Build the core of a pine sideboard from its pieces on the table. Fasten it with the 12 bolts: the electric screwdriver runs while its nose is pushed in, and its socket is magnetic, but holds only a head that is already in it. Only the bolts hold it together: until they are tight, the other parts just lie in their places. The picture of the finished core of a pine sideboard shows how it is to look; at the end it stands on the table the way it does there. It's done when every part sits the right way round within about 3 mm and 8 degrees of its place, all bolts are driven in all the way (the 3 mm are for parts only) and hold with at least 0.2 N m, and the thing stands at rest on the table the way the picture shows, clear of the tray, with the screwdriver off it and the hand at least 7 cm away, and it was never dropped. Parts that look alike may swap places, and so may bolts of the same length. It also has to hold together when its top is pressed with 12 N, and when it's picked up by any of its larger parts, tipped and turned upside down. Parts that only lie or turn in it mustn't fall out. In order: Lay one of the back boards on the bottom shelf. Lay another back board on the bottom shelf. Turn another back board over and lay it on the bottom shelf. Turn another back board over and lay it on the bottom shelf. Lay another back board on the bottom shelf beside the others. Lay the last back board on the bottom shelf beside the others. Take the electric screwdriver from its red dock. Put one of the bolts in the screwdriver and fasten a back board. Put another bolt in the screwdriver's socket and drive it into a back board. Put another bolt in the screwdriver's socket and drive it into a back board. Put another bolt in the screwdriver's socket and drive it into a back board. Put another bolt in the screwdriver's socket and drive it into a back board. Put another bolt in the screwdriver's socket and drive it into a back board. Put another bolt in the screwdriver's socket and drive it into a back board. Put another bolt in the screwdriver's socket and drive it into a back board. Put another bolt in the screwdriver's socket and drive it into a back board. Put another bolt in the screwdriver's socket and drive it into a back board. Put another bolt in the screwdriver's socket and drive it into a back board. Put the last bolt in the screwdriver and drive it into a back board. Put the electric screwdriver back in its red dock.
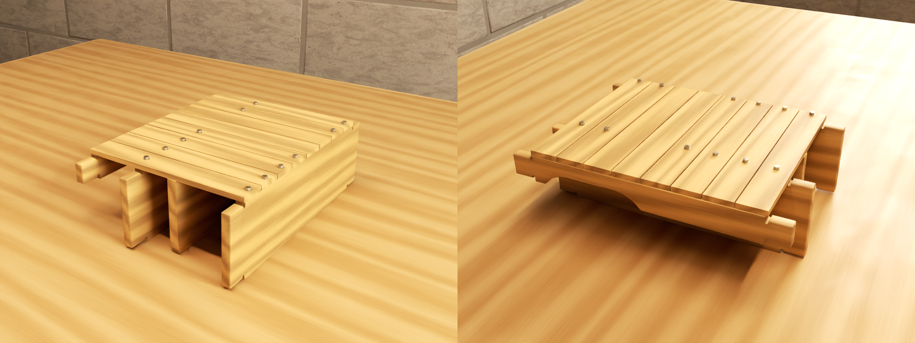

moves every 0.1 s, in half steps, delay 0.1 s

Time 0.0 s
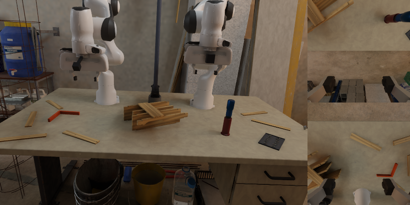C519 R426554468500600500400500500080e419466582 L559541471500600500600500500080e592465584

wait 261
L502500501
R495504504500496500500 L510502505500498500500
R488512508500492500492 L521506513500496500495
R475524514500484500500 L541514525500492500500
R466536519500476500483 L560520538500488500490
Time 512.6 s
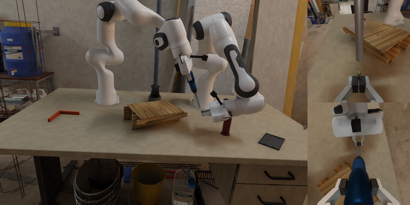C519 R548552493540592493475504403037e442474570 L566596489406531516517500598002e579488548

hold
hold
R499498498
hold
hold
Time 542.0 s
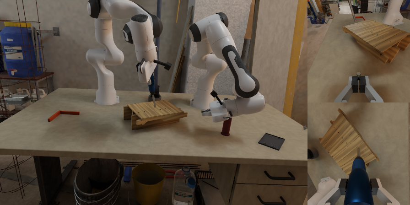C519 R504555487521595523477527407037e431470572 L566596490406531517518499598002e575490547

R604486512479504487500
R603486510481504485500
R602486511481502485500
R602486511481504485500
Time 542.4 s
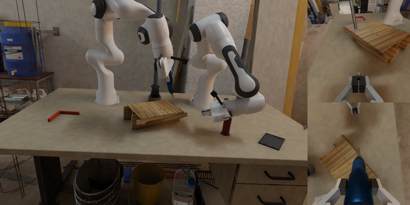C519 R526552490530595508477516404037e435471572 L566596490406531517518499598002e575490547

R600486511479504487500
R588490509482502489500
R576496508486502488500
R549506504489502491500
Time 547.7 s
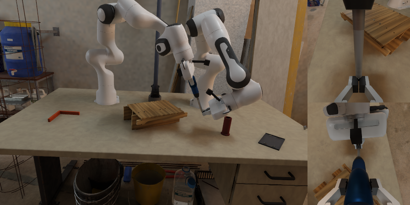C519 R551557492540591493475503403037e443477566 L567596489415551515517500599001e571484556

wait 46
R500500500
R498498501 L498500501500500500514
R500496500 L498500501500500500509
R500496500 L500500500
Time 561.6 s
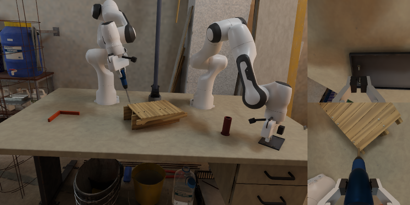C519 R458562533528596495474503403037e415473644 L649622471494600492570510571006e600492541

R500504500 L500512500490500507500
R498502501 L500512500495500504500
R496502501 L500512500
R496500499 L500510500
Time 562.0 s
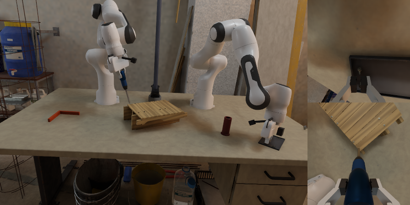C519 R458563533528596495474503403037e414473643 L649625471491599487570515570006e604493541

R498498499499500502500 L500508500
R508496498500500508500 L500506500
R518496497503500516500
R530496495503500522500 L500502500
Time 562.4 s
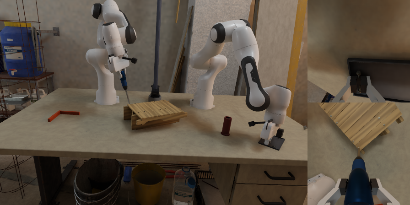C519 R459562532523597496474502403037e416472642 L649626471491599487570515570006e604494540

R536496495504500526500
R538498495504498526500
R536500493503498524500e533488471
R525500494501500516500
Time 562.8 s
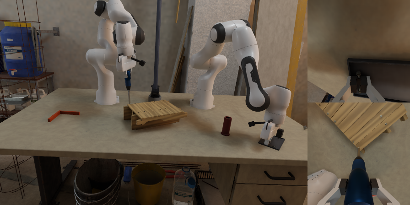C519 R467562531505600499474500403037e423469636 L649626471491599487570515570006e604494540

R516500497501500510500
L502502501
R502498499 L503502503
L506500505
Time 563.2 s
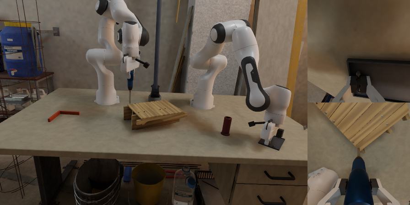C519 R469562531500600500474500403037e424468634 L649626471491599487570515570006e604494540

L506502506
L503502503
L498502501502500499500
L498502499509500495500
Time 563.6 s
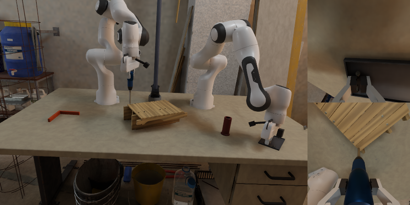C519 R469562531500600500474500403037e424468634 L650627472491599488570515570006e604494540

L498502499514500490500
L498502499515500487500
L500502500515500489500
hold
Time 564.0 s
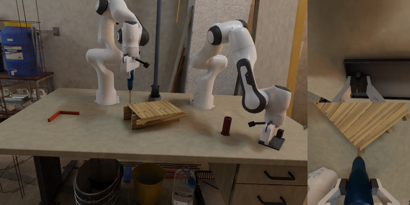C519 R469562531500600500474500403037e424468634 L650627472499600499570502571006e598496538

hold
hold
hold
hold
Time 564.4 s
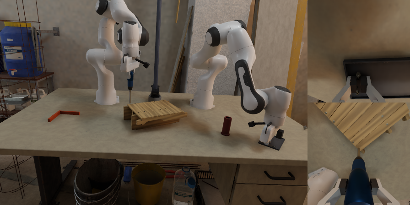C519 R469562531500600500474500403037e424468634 L650627472500600500570501571006e597496538

hold
hold
hold
hold
hold
L500500500500500500494
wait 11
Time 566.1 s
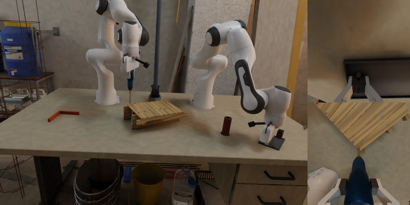C519 R469562531500600500474500403037e424468634 L650627472500600500570501571002e597496538

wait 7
R500502500 L500490500
R500506500 L498480499
R500508500 L486464502506498505500
R500508500 L471454507512492513500
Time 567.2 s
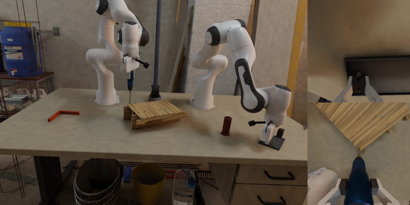C519 R469563531500600500474500403037e425468633 L649624472499600500570501571002e597494540

R498512501 L454450512518488519500
R498512501 L436454517522486525500
L424460519523484527500
R500508500 L418466519523484528500
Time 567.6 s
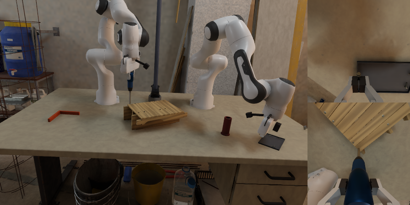C519 R469563531500600500474500403037e425468633 L638614475484598512563501578002e595487545

L414470520524484530500
L416472519522484531500
L417474517520482532500
L415474517518482532500
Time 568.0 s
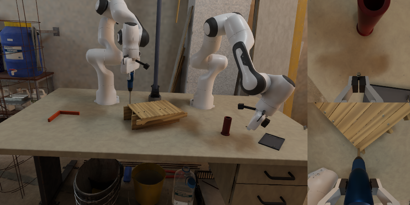C519 R469564531500600500474500403037e425468632 L620608479463590523553500585002e596485548

L414474518516484533500
R500508500 L414474518517484535500e499496504
L413476516517482535500
R498508501 L413476516515482535500
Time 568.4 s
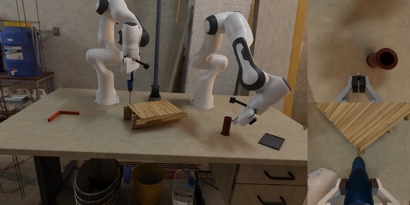C519 R469564531500600500474500403037e425468632 L602602483440575528542500591002e596483550

R498508501 L413476516513484536500
L415476517512484534500
R500508500 L415478517511482534500
L417480515509482535500
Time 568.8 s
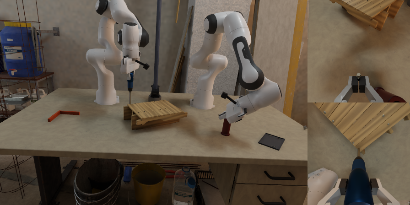C519 R469564531500600500474500403037e425468632 L583597486421556525530499595002e596482552

L423486515508484533500
L433490512507486529500
L452500508505490524500
R500508500 L475510506505494515500
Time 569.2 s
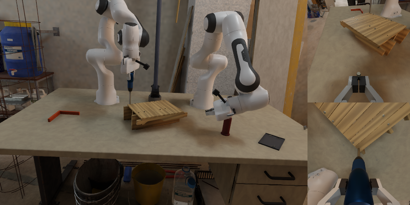C519 R469564531500600500474500403037e425468632 L568594489408536518520500598002e596482551

L490510503502496508500
hold
R498508501
hold
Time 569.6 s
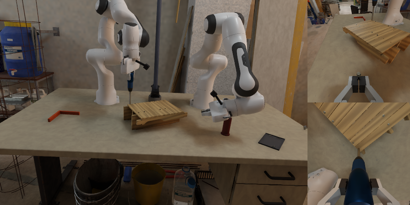C519 R469564531500600500474500403037e425468632 L566596490406531517517500598002e596484550

hold
hold
hold
hold
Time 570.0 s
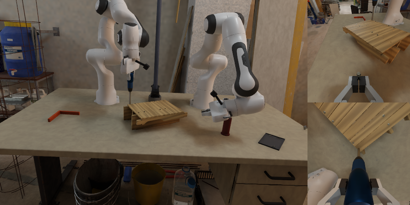C519 R469564531500600500474500403037e425468632 L566596490406531517517500598002e596484550

R498510501
hold
hold
hold
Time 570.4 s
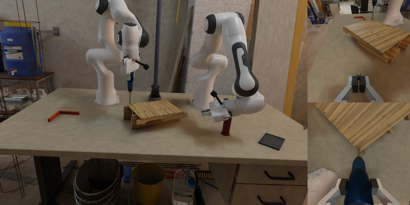C519 R469564531500600500474500403037e425468632 L566596490406531517517500598002e596484550

R500508500
hold
R501508502
hold
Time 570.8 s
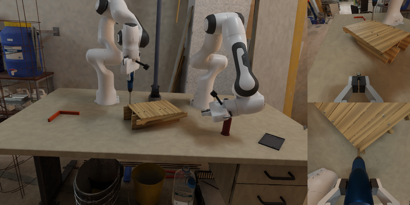C519 R469564531500600500474500403037e425468632 L566596490406531517517500598002e596484550

hold
hold
hold
hold
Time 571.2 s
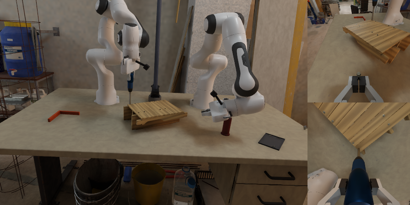C519 R469565531500600500474500403037e425468632 L566596490406531517517500598002e596484550

hold
R498508501
hold
hold
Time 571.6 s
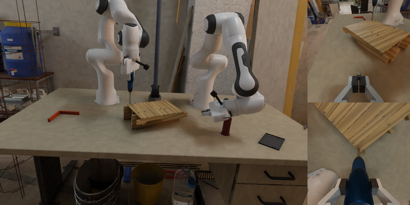C519 R469565531500600500476500403036e425468632 L566596490406531517517500598002e596484550

hold
hold
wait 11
R500506500
R498502492504500499500
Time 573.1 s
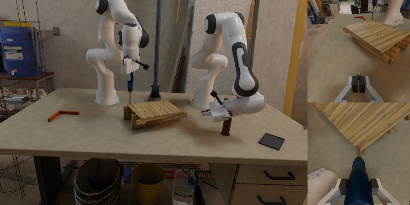C519 R469565531500600500474500403036e425468632 L566596490406531517517500598002e596484550

R495496483511500496500
R491500469521500494500
R489506457529502491500
R487508450534502489500
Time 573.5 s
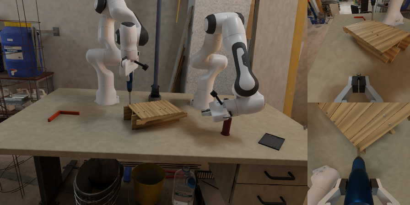C519 R468564525504599516475516405036e426464618 L566596490406531517517500598002e596483550

R485512450532502488500
R487510458526502490500
R491506469519500492500
R495492485
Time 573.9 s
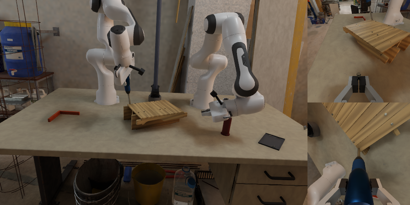C519 R465566516510592537477539411036e425463598 L566596490406531517517500598002e596483550

R502476493499502498500
R521460494495502497500
R543454489494502495500
R571460480489502493500
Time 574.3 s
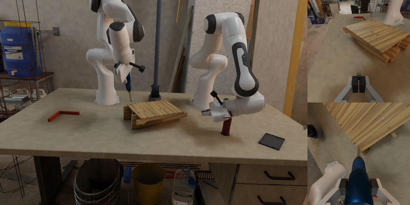C519 R470559514513593535476537410036e425463600 L566596490406531517517500598002e596484549

R594474473486502490500
R607484474484502488500
R606486472484502488500
R606486472484504488500
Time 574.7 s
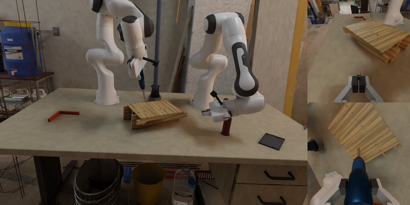C519 R491555509520595524477529407036e427464595 L566596490406531517517500598002e596483550

R606488470482504489500
R606488470482502489500
R606486470483502486500
R606486470483504486500
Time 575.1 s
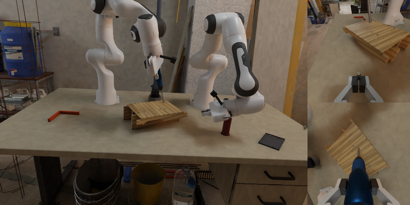C519 R513552502528595512477519405036e431466586 L566596490406531517517500598002e596483550

R608486469481504487500
R606488470482502489500
R604490472484502488500
R595494475486502488500
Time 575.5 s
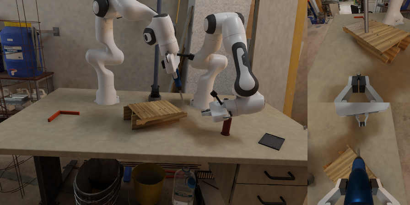C519 R536550496535594500476509403036e436470576 L566596490406531517517500598002e596483550

R579498478486502490500
R552506484489502491500
R529512491494502494500
R511510496
